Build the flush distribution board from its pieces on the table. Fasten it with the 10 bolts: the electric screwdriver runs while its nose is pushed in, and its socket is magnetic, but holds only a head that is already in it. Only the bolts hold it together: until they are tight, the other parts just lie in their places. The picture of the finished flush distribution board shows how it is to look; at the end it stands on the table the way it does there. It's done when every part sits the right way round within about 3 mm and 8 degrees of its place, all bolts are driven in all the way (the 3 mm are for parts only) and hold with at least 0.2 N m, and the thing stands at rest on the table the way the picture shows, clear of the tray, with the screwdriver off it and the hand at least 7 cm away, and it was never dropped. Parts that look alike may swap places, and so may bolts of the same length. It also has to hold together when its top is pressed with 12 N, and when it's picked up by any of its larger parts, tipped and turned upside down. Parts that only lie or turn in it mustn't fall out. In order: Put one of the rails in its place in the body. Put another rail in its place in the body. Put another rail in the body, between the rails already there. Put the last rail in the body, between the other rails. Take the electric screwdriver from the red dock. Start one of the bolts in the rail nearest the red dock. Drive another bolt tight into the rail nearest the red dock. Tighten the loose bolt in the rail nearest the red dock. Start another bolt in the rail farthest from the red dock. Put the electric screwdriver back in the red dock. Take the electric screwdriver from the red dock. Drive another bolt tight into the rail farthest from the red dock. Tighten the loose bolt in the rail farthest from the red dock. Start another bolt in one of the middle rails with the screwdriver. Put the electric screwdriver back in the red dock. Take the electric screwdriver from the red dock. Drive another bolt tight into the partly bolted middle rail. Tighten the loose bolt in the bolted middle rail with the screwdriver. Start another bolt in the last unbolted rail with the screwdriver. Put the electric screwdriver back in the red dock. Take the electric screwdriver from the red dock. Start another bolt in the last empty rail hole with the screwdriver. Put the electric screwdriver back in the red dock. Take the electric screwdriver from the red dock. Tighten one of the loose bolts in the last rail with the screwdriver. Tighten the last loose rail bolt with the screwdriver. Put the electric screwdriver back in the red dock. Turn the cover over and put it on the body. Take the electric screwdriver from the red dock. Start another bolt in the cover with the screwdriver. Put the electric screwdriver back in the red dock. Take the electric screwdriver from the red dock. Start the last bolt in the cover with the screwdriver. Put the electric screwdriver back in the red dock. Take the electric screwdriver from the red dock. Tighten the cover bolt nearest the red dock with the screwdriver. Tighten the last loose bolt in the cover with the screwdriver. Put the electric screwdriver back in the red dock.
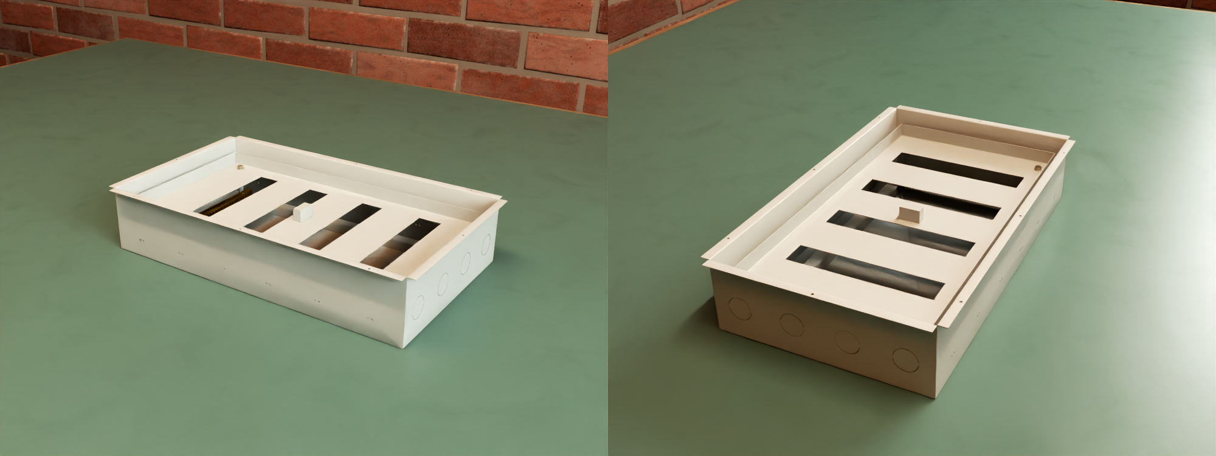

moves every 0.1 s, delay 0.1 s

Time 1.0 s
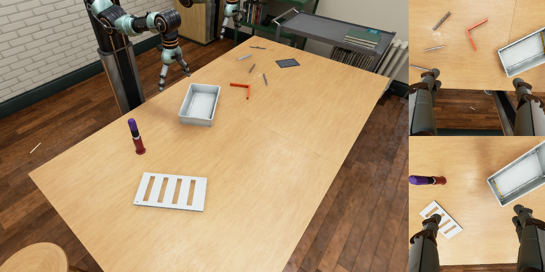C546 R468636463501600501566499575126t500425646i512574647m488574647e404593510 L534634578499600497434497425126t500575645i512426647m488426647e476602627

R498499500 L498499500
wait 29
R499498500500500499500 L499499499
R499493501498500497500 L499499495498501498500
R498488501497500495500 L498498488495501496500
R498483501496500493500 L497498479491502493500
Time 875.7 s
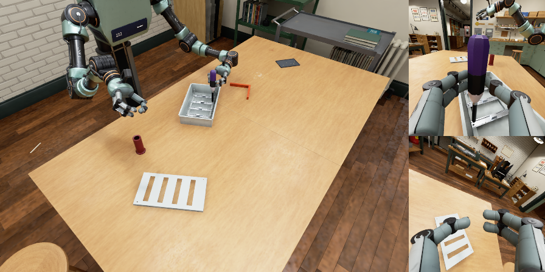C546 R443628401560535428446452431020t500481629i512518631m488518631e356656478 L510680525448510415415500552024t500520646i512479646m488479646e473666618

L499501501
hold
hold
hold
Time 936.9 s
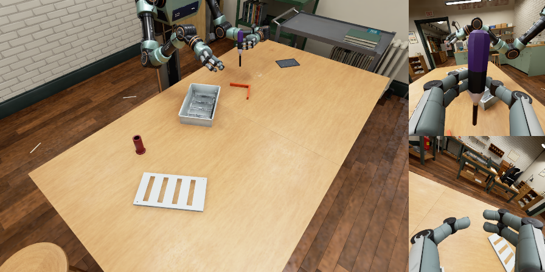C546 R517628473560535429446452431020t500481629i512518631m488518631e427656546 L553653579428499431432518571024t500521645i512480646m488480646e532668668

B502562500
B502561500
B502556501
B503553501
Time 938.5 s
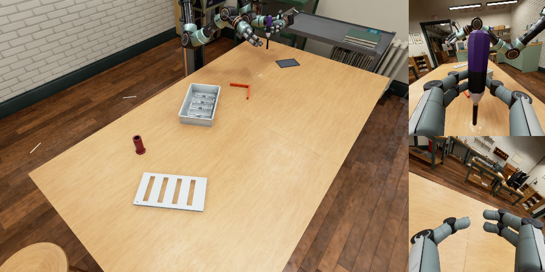C546 R566628525560535429446452431020t500481629i512518631m488518631e478656601 L601653631428499430431518571024t500521645i512480646m488480646e582668722

hold
hold
hold
hold
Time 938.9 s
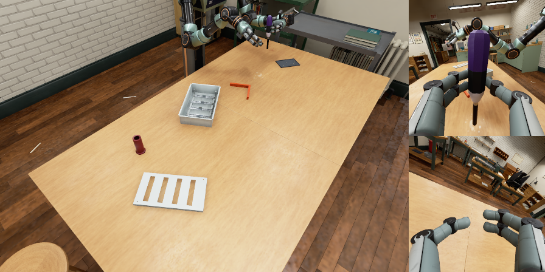C546 R566628525561535429446452431020t500481629i512518631m488518631e478656601 L602653631428500430431518571024t500521645i512480646m488480646e583668723

hold
hold
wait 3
Lt500479492
hold
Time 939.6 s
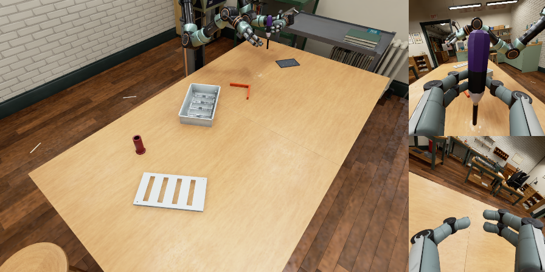C546 R566628525561535429446452431020t500481629i512518631m488518631e478656601 L602653631428500430431518571024t500521645i512480646m488480646e583668723

hold
Lt500478491
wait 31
L504501501500499500500
L511504500501497501500
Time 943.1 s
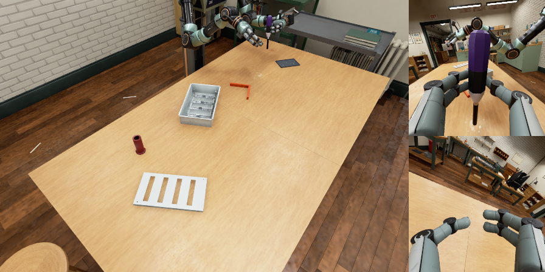C546 R566628525561535429446452431020t500481629i512518631m488518631e478656601 L602653631428500430431518571024t500522645i512480646m488480646e583668723

L521507500501495502500
L529511500502493502500
L538516501503490502500
L544518502503488503500
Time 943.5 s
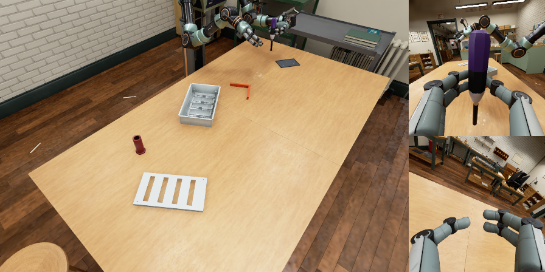C546 R566628525561535429446452431020t500481629i512518631m488518631e478656601 L610657630433500426426515566024t500522645i512480646m488480646e587666724

L546519504503487503500
L548519505503487503500
L546518508503487502500
L544517510504486502500
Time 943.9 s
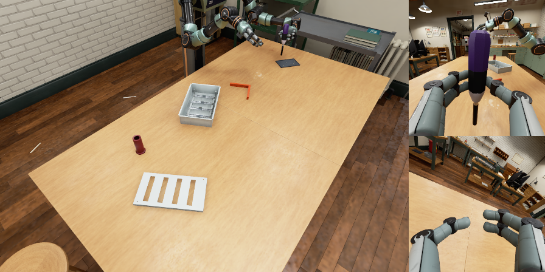C546 R566628525561535429446452431020t500481629i512518631m488518631e478656601 L632666631448501415415508552024t500522645i512480646m488480646e596661727

L541518512504487502500
L536519512503488502500
L527518510502491501500
L517515507502494500500
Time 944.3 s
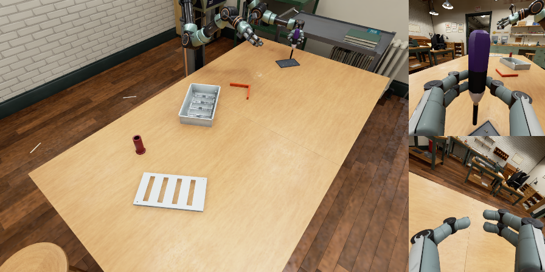C546 R566628525561535429446452431020t500481629i512518631m488518631e478656601 L651675635465504406406502535024t500522645i512480646m488480646e602657729

L509511504501496500500
L502507502
L499502501
L498499501
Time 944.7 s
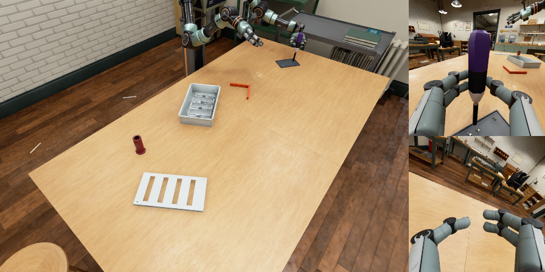C546 R566628525561535429447452431020t500481629i512518631m488518631e478656601 L656681637471505404404502529024t500522645i512480646m488480646e604655729

hold
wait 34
L498499501
L497501503
L495504504
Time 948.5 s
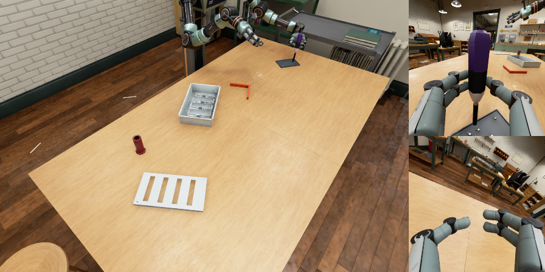C546 R566628525561535429446452431020t500481629i512518631m488518631e478656601 L656682637471505404404502529024t500522645i512480646m488480646e604655729

L494506505
L494507504
L496505503
L498504502
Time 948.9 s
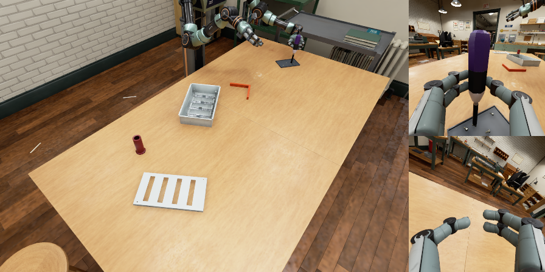C546 R566628525561535429447452431020t500481629i512518631m488518631e478656601 L654685639471505404404502529024t500522645i512480646m488480646e603656730

L499502501
L499500501
hold
hold
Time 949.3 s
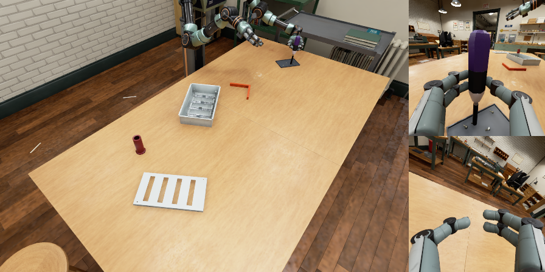C546 R566628525561535429447452431020t500481629i512518631m488518631e478656601 L654687639471505404404502529024t500522645i512480646m488480646e603656729

hold
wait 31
L499499502
L499499504500497500500
L499499507500492500500
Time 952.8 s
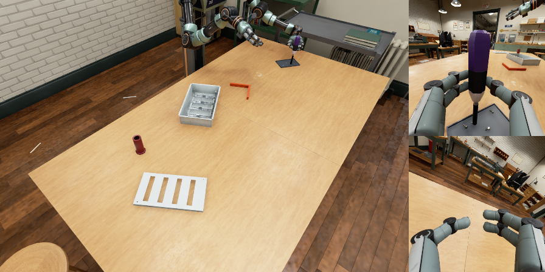C546 R566628525561535429446452431020t500481629i512518631m488518631e478656601 L654687639472505404404502529024t500522645i512480646m488480646e603656729

L499500510500487500500
L499500511500482500500
L498499510500479500500i500518494m500518492
L498500509500478500500
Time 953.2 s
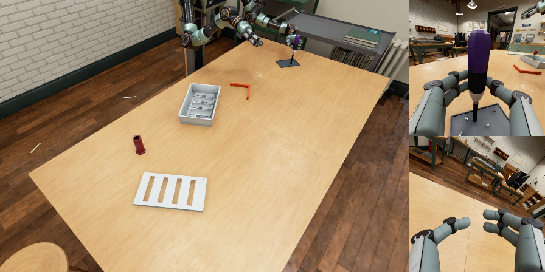C546 R566628525561535429446452431020t500481629i512518631m488518631e478656601 L654687642493505400400501507024t500522645i512480646m488480646e593666740

L498500508500478500500
L498500508500478500500
L498500507500478500500
L499500507500479500500
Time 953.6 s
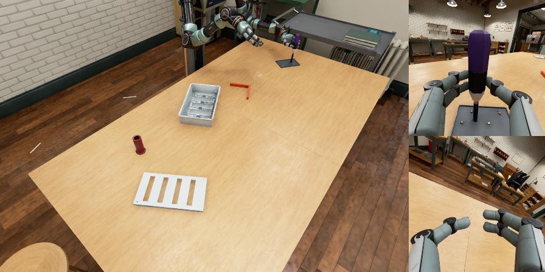C546 R566628525561535429446452431020t500481629i512518631m488518631e479656601 L655687646526506404403501474024t500522645i512480646m488481646e577675749

L499500506500482500500
L499500505500487500500
L499499503500492500500
L500498502
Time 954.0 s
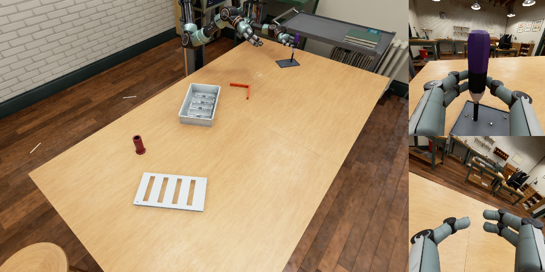C546 R566628525561535429446452431020t500481629i512518631m488518631e479656601 L655687648548506413412501452024t500522645i512480646m488481646e565678750

L500496501500499500500
L500490500
L500485499
L501483498
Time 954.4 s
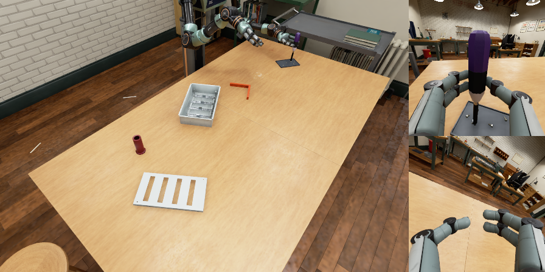C546 R566628525561535429447452431020t500481629i512518631m488518631e479656601 L655684648550506414413501450024t500522645i512480646m488481646e564678749

L501487498
Lm500518493
hold
hold
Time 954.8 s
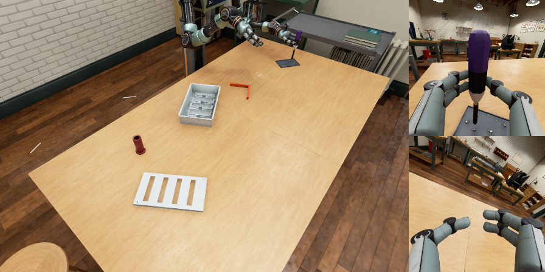C546 R566628525561535429446452431020t500481629i512518631m488518631e479656601 L656681647550506413413501450024t500522645i512480646m488481646e565678749

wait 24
Lt500477490
hold
hold
hold
Lm500517493
hold
hold
hold
hold
hold
L499496498500503500500
L498493494500506500500
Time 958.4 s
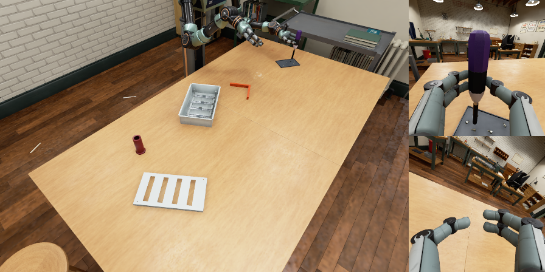C546 R566628525561535429446452431020t500481629i512518631m488518631e479656601 L656681647549506413413501451024t500521645i512480647m488480646e565678749

L499491489500510501500
L499491487500515501500
L499490487500518502500
L499491489501520502500
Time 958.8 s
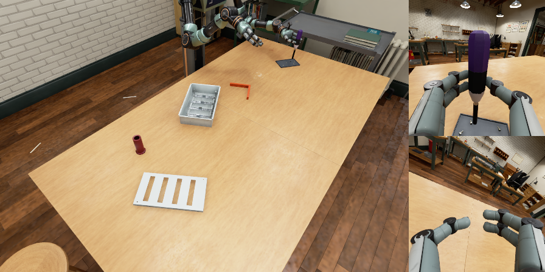C546 R566628525561535429446452431020t500481629i512518631m488518631e479656601 L655678641533507406406500467024t500521645i512480647m488480646e572676747

L501493494502522501500
L503496500502522501500i500519493
L504498508501521500500
L505499514500521499500
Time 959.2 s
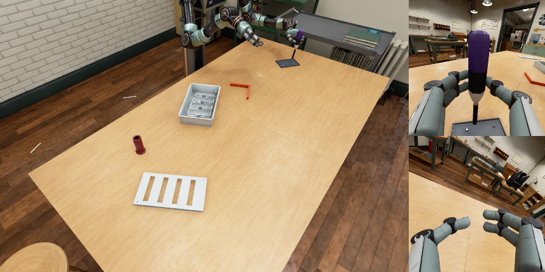C546 R566628525561535429446452431020t500481629i512518631m488518631e479656601 L655676639501509400400498499024t500521645i512480647m488480646e586670744

L504502517499519499500
L502504516498516499500
L500507513498511499500
L499507509498506499500
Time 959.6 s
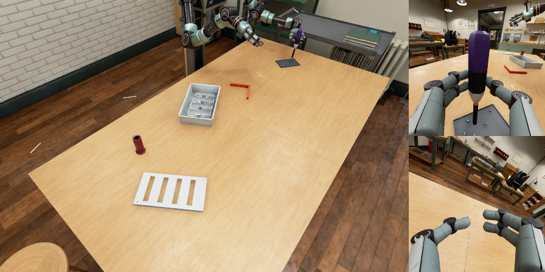C546 R566628525561535429447452431020t500481629i512518631m488518631e478656601 L656678646475507404403500525024t500521645i512480647m488480646e600661740

L499506506499503499500
L499504502
hold
hold
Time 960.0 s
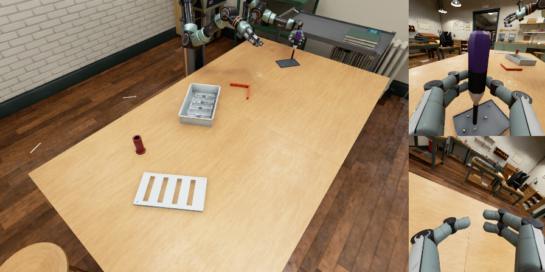C546 R566628525561535429446452431020t500481629i512518631m488518631e478656601 L656681648471506405404502529024t500521645i512480647m488480646e602659738

hold
hold
hold
hold
hold
hold
hold
Lm500517494
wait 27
L499500502
L499503502
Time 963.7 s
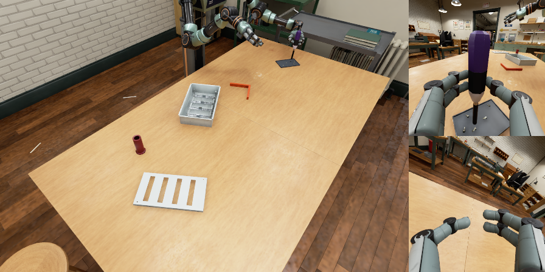C546 R566628525561535429447452431020t500481629i512518631m488518631e478656601 L656681647471506404404502529024t500521645i512480647m488480646e602659738

L499505502
L499506502
L499507502
L499505502
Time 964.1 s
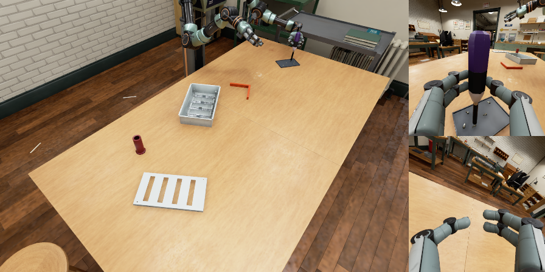C546 R566628525561535429447452431020t500481629i512518631m488518631e478656601 L656685648471506404404502529024t500521645i512480647m488480646e603658737

L499502501
L499500501
L499499500
hold
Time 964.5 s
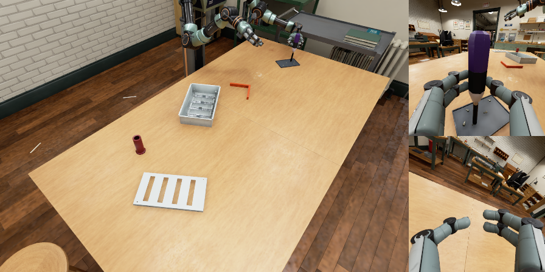C546 R566628525561535429447452431020t500481629i512518631m488518631e478656601 L656686648471506404404502529024t500521645i512480647m488480646e603658736

hold
hold
hold
hold
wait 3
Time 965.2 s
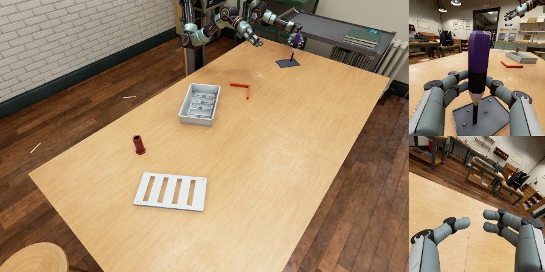C546 R566628525561535429446452431020t500481629i512518631m488518631e478656601 L656686648471506404404502529024t500521645i512480647m488480646e603657736

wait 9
Li500520492
hold
hold
hold
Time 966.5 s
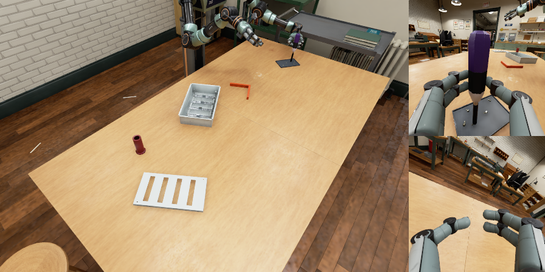C546 R566628525561535429446452431020t500481629i512518631m488518631e478656601 L656686648471506404404502529024t500521645i512480647m488480646e603657736

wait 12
L499499501
hold
L498499501
hold
hold
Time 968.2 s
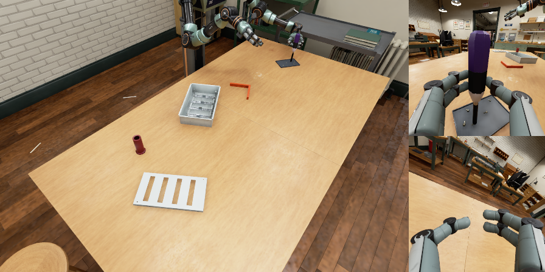C546 R566628525561535429446452431020t500481629i512518631m488518631e478656601 L656686648471506404404502529024t500521645i512480646m488480646e603657736

hold
hold
hold
hold
hold
hold
hold
hold
hold
L499499501
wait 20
L499499502
L499500503500497500500
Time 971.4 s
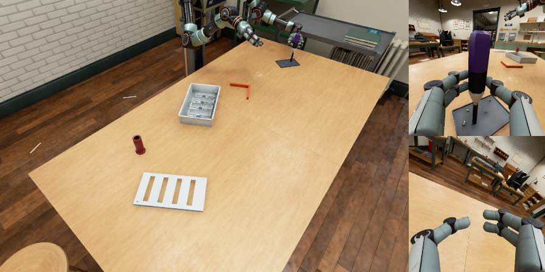C546 R566628525561535429446452431020t500481629i512518631m488518631e478656601 L656686648471506404404502529024t500521645i512480646m488480646e603658736

L499500506500491500500
L499500508500485500500
L498500509500480500500
L498499509500477500500t500478491
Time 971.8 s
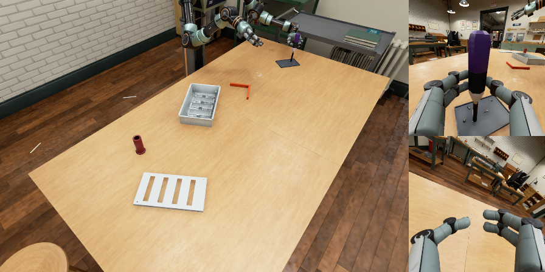C546 R566628525561535429446452431020t500481629i512518631m488518631e478656601 L657687650483507402402502517024t500521645i512480646m488480646e597664743

L498499509500476500500
L498499509500477500500
L498499507499482500500
L499499506499487500500
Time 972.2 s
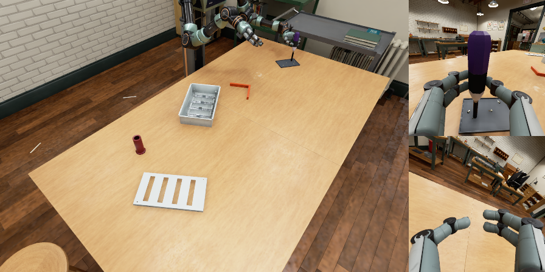C546 R566628525561535429446452431020t500481629i512518631m488518631e479656601 L657687653517507402401501483024t500521645i512480646m488480646e581673756

L499499504500492500500
L499497501
L500492499
L500486499
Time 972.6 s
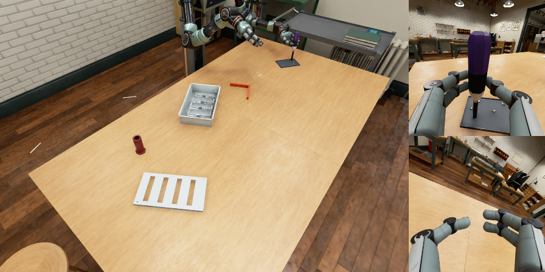C546 R566628525561535429446452431020t500481629i512518631m488518631e479656601 L657686655529507405404501471024t500521645i512480646m488480646e576675758

L501483498
L500485498
hold
L499496500
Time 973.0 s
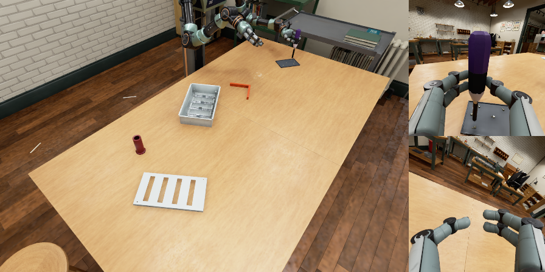C546 R566628525561535429446452431020t500481629i512518631m488518631e479656601 L657681654529507405404501471024t500521645i512480646m488480646e577674759

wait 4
Li500519493
hold
hold
hold
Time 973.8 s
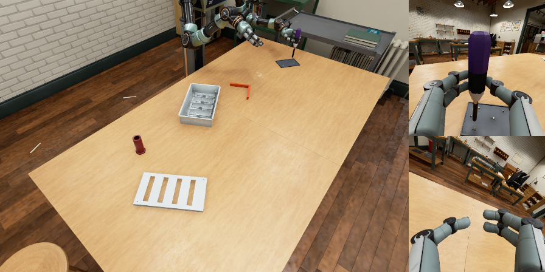C546 R566628525561535429447452431020t500481629i512518631m488518631e479656601 L657680654529507405404501471024t500521645i512480646m488480646e577674758

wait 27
L500499500
L500499497500502500500
L500498493500505500500
L501498489501508500500
L502499484502511501500
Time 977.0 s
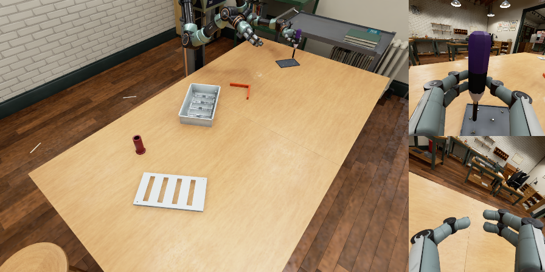C546 R566628525561535429446452431020t500481629i512518631m488518631e479656601 L658681651524507403403501476024t500521645i512480646m488480646e578674756

L503499481503513501500
L504498481503513501500
L503498483502512500500
L502498487501510500500
